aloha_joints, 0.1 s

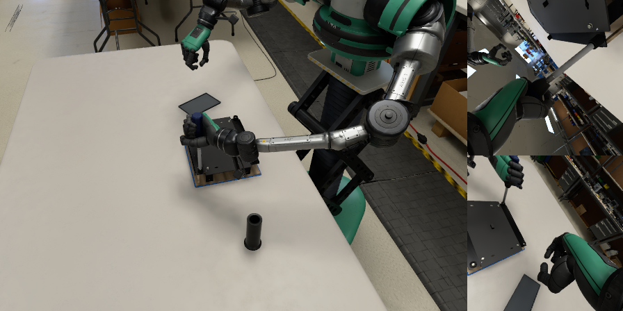R joints 17 57 -11 125 54 -75 18, 452 -249 225, 0 -1 -100, 95 33 0, 3, tips 18 34 106, 18 60 108, 6 43 74, -10 40 66, -22 40 60. L joints 56 33 -69 70 -24 29 -13, 647 24 200, 90 -44 -7, 44 89 13, 0, tips 35 -64 102, 20 -38 67, 6 -37 67, -9 -33 63, -22 -32 60. Torso joints 309. Base. Camera 865 750 819, -36 -64 -68, -88 48 1
[0.976, 0.579, -1.199, 1.226, -0.418, 0.503, -0.230, 0.00, 0.035, -0.064, 0.102, 0.020, -0.038, 0.067, 0.006, -0.037, 0.067, -0.009, -0.033, 0.063, -0.022, -0.032, 0.060, 0.288, 1.002, -0.198, 2.174, 0.937, -1.307, 0.306, 0.03, 0.018, 0.034, 0.106, 0.018, 0.060, 0.108, 0.006, 0.043, 0.074, -0.010, 0.040, 0.066, -0.022, 0.040, 0.060, 0.309, 0.000, 0.000, 0.000]

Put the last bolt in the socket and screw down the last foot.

[0.980, 0.575, -1.203, 1.219, -0.419, 0.504, -0.225, 0.00, 0.035, -0.065, 0.102, 0.020, -0.045, 0.059, 0.005, -0.046, 0.058, -0.010, -0.044, 0.053, -0.022, -0.042, 0.047, 0.286, 1.003, -0.197, 2.175, 0.937, -1.305, 0.306, 0.02, 0.018, 0.034, 0.106, 0.018, 0.059, 0.108, 0.006, 0.044, 0.074, -0.010, 0.040, 0.065, -0.022, 0.040, 0.060, 0.309, 0.000, 0.000, 0.000]
